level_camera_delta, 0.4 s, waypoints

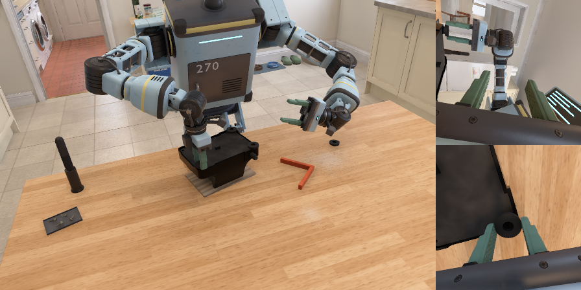R -105 642 924, 0 100 1, 45 0 -89, 39. L 196 529 1030, -90 -34 -27, 33 -94 10, 56. Base. Camera 1550, -4 53 85, 100 7 0

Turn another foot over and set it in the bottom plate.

R500504500500500500490 L500500500500500500500 B500500500
